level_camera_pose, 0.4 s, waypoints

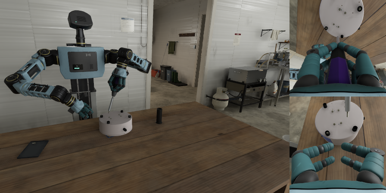R -311 419 939, 59 70 39, 48 8 -87, 14, tips 19 -15 109, 19 15 109, -19 15 109, -19 -15 109. L -173 275 990, -27 94 -20, 87 14 -47, 0, tips 20 8 128, 19 -9 129, -19 -6 128, -19 8 129. Base. Camera 1320, 1 30 95, 100 -2 0
R422605485559570539548508413014t500500500i500500500m500500500r500500500 L457569498473594480587514453000t500500500i500500500m500500500r500500500 B500500500

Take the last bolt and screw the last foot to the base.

R390612473543588521520514403016t500499500i500501500m500501500r500499500 L450569487491599493599508493000t499488494i500522488m500519489r500479488
